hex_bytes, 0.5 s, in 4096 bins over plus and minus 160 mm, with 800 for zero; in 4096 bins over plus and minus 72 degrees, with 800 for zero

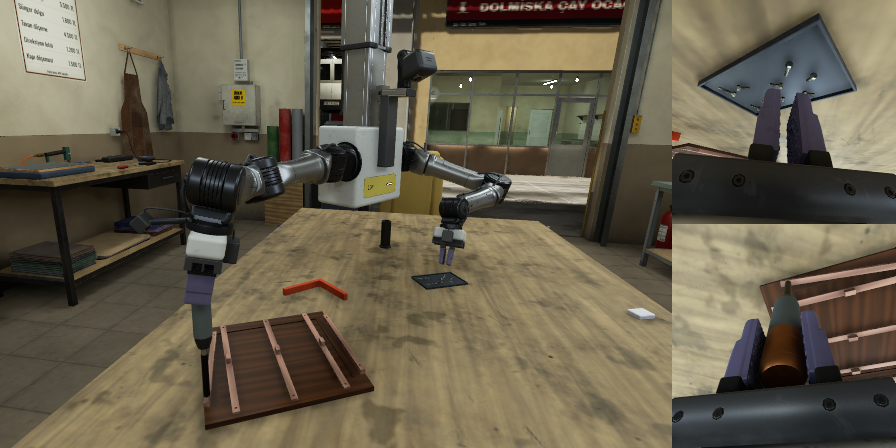R -212 262 567, -20 98 -6, -25 1 97, 30. L 361 417 1170, -17 93 -34, 89 -1 -45, 11. Base. Camera 1235, 1 25 97, 100 -2 0

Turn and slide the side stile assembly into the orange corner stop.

80D80381C8097FE7E7FF8800800800800800800E33800800800
